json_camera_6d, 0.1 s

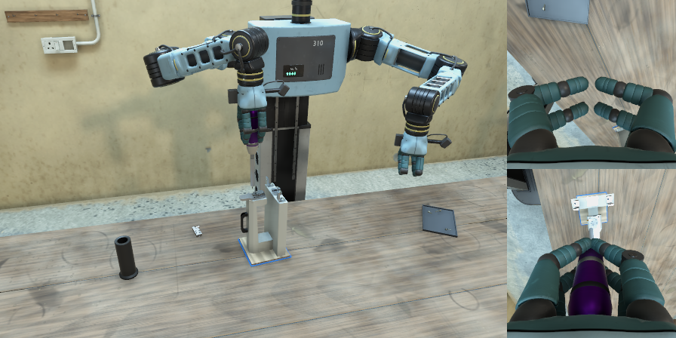R -3 -78 945, 3 89 46, 22 45 -87, 0, tips 20 -6 129, 19 5 131, -19 9 129, -19 -11 130. L 436 20 1098, 0 88 47, -25 45 -85, 6, tips 19 11 109, 19 -11 109, -19 -11 109, -19 11 109. Base. Camera 709, 0 -89 -46
{"right": {"position": [-0.003, -0.078, 0.945], "rotation": [0.975, -0.124, 0.183, 0.220, 0.448, -0.867], "gripper": 0.000, "thumb": [0.020, -0.006, 0.129], "index": [0.019, 0.005, 0.131], "middle": [-0.019, 0.009, 0.129], "ring": [-0.019, -0.011, 0.130]}, "left": {"position": [0.436, 0.020, 1.098], "rotation": [0.967, 0.115, -0.227, -0.255, 0.453, -0.854], "gripper": 0.006, "thumb": [0.019, 0.011, 0.109], "index": [0.019, -0.011, 0.109], "middle": [-0.019, -0.011, 0.109], "ring": [-0.019, 0.011, 0.109]}, "base": [0.000, 0.000, 0.000]}

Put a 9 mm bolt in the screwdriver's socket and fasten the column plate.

{"right": {"position": [-0.003, -0.076, 0.947], "rotation": [0.975, -0.119, 0.186, 0.220, 0.450, -0.865], "gripper": 0.000, "thumb": [0.019, 0.001, 0.126], "index": [0.019, -0.010, 0.123], "middle": [-0.019, -0.002, 0.124], "ring": [-0.019, 0.003, 0.124]}, "left": {"position": [0.450, 0.025, 1.107], "rotation": [0.998, 0.020, -0.053, -0.056, 0.468, -0.882], "gripper": 0.006, "thumb": [0.019, 0.011, 0.109], "index": [0.019, -0.011, 0.109], "middle": [-0.019, -0.011, 0.109], "ring": [-0.019, 0.011, 0.109]}, "base": [0.000, 0.000, 0.000]}
